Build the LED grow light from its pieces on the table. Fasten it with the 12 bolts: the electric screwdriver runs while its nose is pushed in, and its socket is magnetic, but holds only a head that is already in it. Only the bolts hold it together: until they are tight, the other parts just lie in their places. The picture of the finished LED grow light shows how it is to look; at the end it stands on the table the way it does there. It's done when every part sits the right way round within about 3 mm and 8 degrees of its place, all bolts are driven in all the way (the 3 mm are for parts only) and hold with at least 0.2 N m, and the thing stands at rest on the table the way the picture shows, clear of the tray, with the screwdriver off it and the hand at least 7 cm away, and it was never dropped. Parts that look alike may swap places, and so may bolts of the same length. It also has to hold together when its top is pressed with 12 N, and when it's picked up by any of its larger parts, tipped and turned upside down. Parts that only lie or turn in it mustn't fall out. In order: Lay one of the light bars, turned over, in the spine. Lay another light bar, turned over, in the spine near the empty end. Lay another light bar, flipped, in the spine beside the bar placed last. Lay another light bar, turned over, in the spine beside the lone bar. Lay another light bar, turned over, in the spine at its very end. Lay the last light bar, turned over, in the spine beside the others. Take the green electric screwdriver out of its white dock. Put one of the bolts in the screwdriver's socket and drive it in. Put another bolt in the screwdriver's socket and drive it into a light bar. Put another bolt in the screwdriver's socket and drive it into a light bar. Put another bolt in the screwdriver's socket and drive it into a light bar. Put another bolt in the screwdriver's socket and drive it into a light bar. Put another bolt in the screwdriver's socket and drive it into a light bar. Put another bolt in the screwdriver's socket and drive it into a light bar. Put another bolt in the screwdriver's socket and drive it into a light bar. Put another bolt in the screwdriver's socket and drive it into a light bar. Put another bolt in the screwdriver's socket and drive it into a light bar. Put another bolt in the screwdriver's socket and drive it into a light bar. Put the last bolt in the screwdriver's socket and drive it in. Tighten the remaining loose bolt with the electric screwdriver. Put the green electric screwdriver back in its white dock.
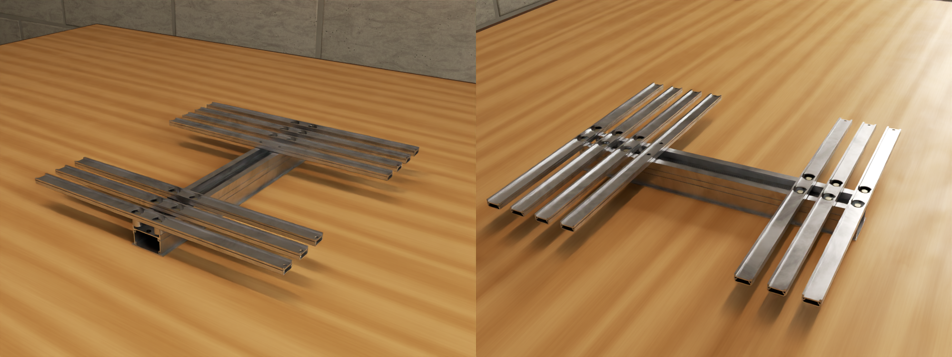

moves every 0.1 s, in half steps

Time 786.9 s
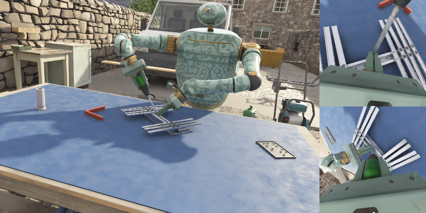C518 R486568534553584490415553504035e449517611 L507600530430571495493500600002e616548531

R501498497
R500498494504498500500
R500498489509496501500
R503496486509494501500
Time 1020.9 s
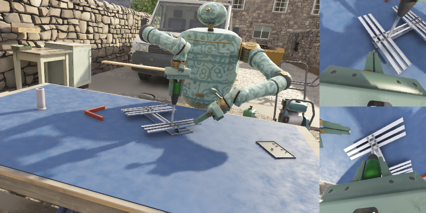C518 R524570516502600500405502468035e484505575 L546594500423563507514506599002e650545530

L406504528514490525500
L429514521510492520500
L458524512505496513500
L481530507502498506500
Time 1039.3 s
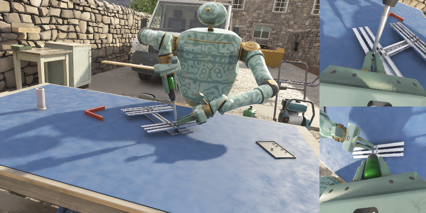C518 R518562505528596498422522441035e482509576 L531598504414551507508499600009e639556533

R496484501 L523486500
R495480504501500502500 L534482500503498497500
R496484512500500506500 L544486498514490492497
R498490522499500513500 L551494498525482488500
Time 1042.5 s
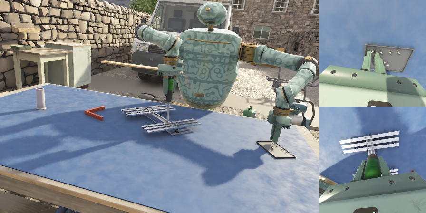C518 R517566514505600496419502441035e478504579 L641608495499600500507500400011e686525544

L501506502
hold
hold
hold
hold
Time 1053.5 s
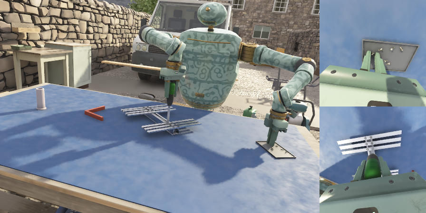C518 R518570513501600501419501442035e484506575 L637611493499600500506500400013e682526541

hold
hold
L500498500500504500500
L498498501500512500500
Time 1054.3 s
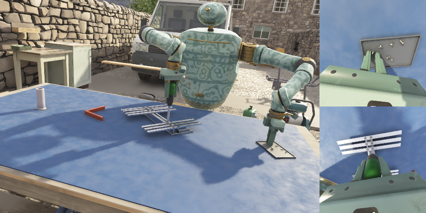C518 R518571513501600501419501442035e484506575 L636611493499600500485500401013e682526541

hold
L499500503
hold
L500500500500500500500
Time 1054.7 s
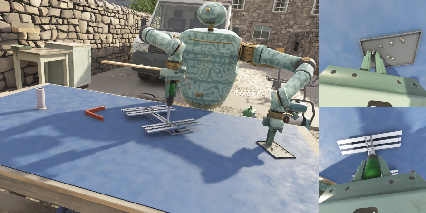C518 R518571513501600501419501441035e484506575 L635611493499600500481500402013e682526541

hold
hold
hold
hold
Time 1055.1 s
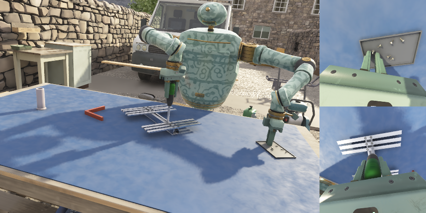C518 R518571513501600501419501441035e484506575 L635611493499600500481500402013e681526540

hold
hold
hold
hold
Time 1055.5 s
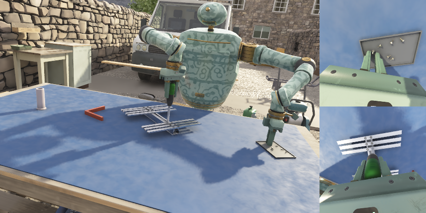C518 R518571513501600501419501442035e484506575 L635611493499600500481500402013e681526540

hold
hold
hold
hold
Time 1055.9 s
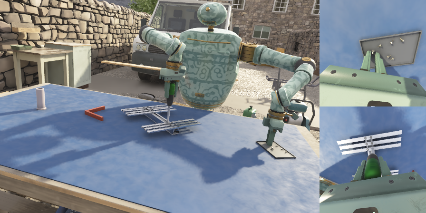C518 R518571513501600501419501442035e484506575 L635611493499600500481500402013e681526540

hold
hold
hold
hold
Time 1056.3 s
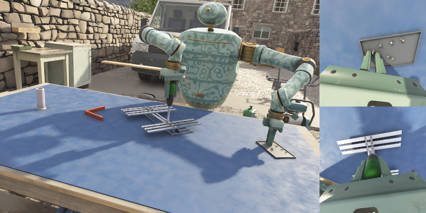C518 R518571513501600501419501442035e484506575 L635611493499600500481500402013e681526540

hold
hold
hold
hold
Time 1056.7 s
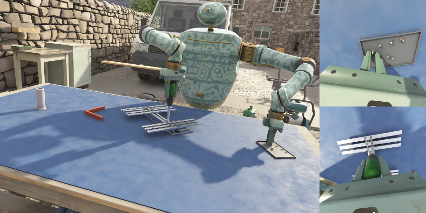C518 R518571513501600501419501442035e484506575 L635611493499600500481500402013e681526540

hold
hold
hold
hold
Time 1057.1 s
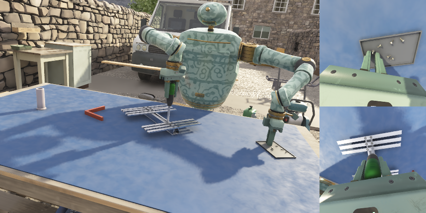C518 R518571513501600501419501442035e484506575 L635611493499600500481500402013e681526540

hold
hold
hold
hold
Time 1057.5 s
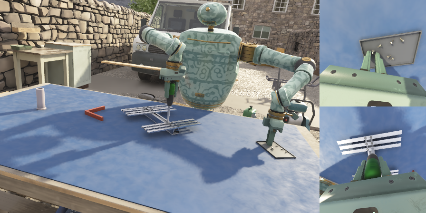C518 R518571513501600501419501442035e484506575 L635611493499600500481500402013e681526540

hold
hold
hold
hold
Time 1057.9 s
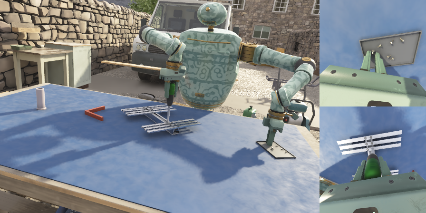C518 R518571513501600501419501442035e484506575 L635611493499600500481500402013e681526540

hold
hold
hold
hold
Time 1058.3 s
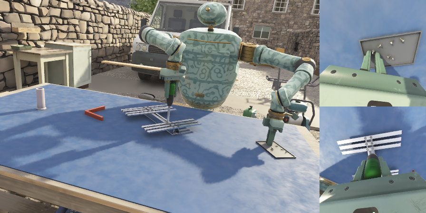C518 R518571513501600501419501442035e484506575 L635611493499600500481500402013e681526540

hold
hold
hold
hold
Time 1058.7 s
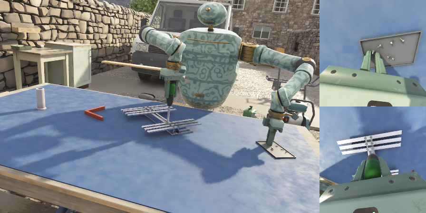C518 R518571513501600501419501442035e484506575 L635611493499600500481500402013e681526540

hold
hold
hold
hold
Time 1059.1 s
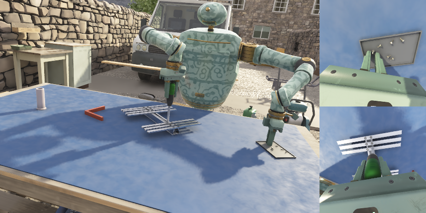C518 R518571513501600501419501442035e484506575 L635611493499600500481500402013e681526540

L500498500500500500495
hold
hold
hold
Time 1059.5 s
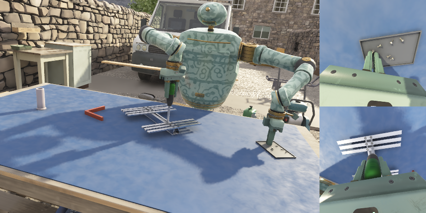C518 R518571513501600501419501442035e484506575 L635611493499600500481500402006e681526540

hold
hold
L501500502500500500494
hold
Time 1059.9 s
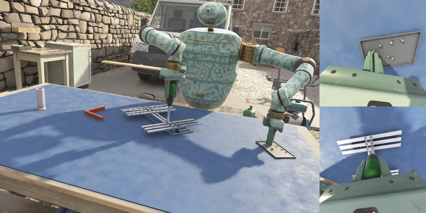C518 R518571513501600501419501442035e484506575 L635611493499600500481500402005e682526541

hold
hold
hold
hold
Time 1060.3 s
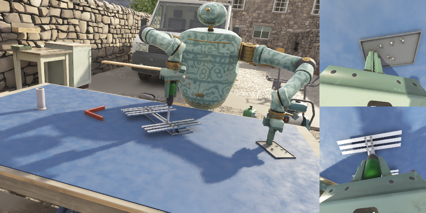C518 R518571513501600501419501442035e484506575 L636611493499600500481500402002e682526541

hold
L498494501
L498484501
L498464501500502500500
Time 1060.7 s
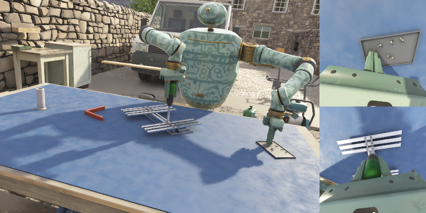C518 R518571513501600501419502442035e484506575 L635610493499600500481500402002e682526541

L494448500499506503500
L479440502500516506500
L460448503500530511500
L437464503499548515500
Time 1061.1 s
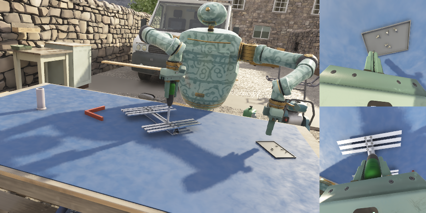C518 R518571513501600501419501442035e484506575 L631598494494600500469498405002e683522542

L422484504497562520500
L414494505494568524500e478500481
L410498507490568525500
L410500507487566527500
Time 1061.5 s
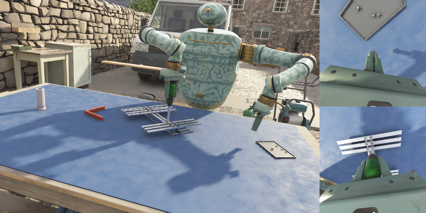C518 R518571513501600501419501442035e484506575 L613596495479598502429487431002e678522538

L410500507483566528500
L412498506481566529500
L412498506479566528500
L410500507474564527500
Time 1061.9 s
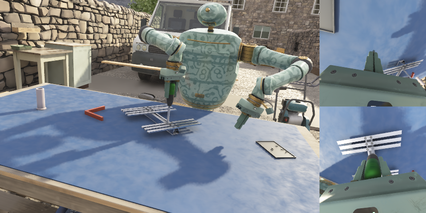C518 R518571513501600501419501442035e484506575 L594596497462592504410464475002e672526534

L409500508470562529500
L412498506468560527500
L412498504466560528500
L412498504464558529500
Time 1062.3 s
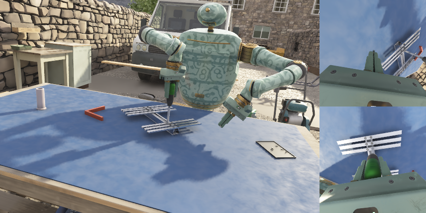C518 R518571513501600501419501442035e484506575 L577595498449586505416449519002e665531531

L410498507461558528500
L410498507460554529500
L410498505456552530500
L414496505453548529500
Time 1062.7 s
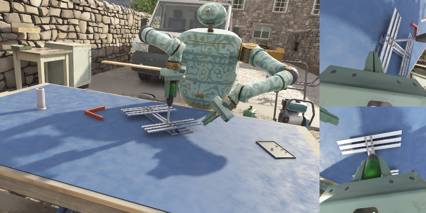C518 R518571513501600501419501442035e484506575 L556595500433574507450448570002e655539529

L414494505451548530500
L412494506450546530500
L414498505447542529500
L420502505449536528500
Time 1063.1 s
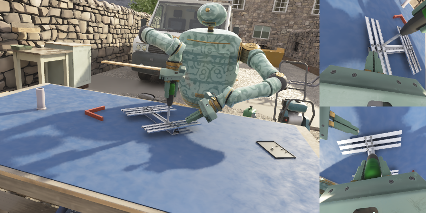C518 R518571513501600501419502442035e484506575 L538594502421560507489474596002e644547529

L432506507456530524500
L453518505468520517500
L473526502480510510500
L489530500491504505500
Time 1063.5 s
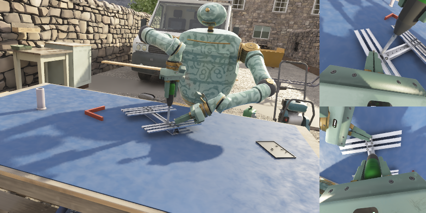C518 R518571513501600501419502442035e484506575 L527598502415552507507498600002e636556532

L496526501
L500518500
L500508500
L500504500
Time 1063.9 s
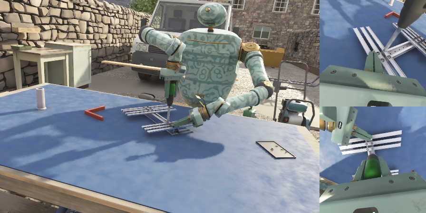C518 R518571513501600501419501442035e484506575 L526601503414550507507499600002e634558533

hold
hold
hold
hold
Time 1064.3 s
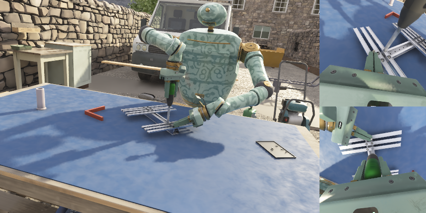C518 R518571513501600501419501442035e484506575 L526601503414550507507499600002e634558533

hold
hold
hold
hold
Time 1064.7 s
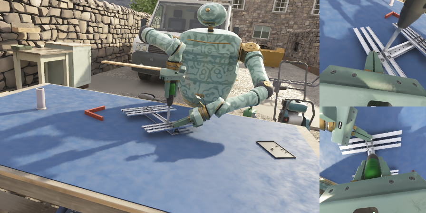C518 R518571513501600501419501442035e484506575 L526601503414550507507499600002e634558533

hold
hold
hold
hold
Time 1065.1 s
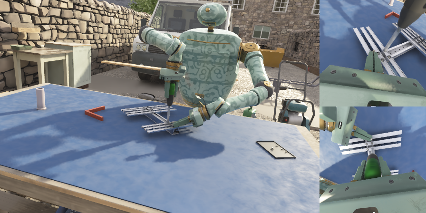C518 R518571513501600501419501442035e484506575 L526601503414550507507499600002e634558533

hold
hold
hold
hold
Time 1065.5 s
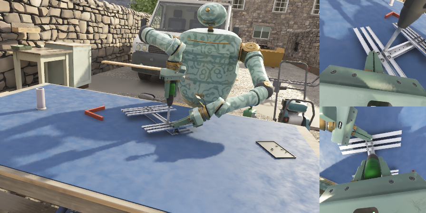C518 R518571513501600501419501442035e484506575 L526601503414550507507499600002e634558533

hold
hold
R500504500
R500500500
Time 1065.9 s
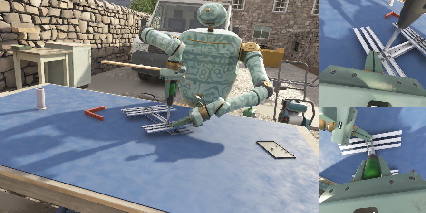C518 R518571513501600501419501442035e484506575 L526601503414550507507499600002e634558533

R500496500
R500494500
R500492500
R500488500
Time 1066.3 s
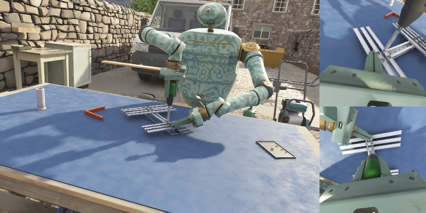C518 R518570513501600501419502442035e484506575 L526601503414550507507499600002e634558533

R501484502
R501482502
R501482502500502500500
R503486501500506500500 L500502500
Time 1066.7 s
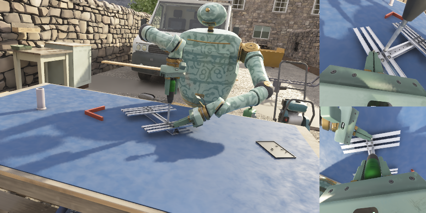C518 R518567513502600500419502442035e484504576 L526601503414550507507499600002e634558533

R506492504500512500500 L500496500
R512496508500520500500 L500490500
R515496511500528500500 L503486501
R520496512500534500500 L506488504
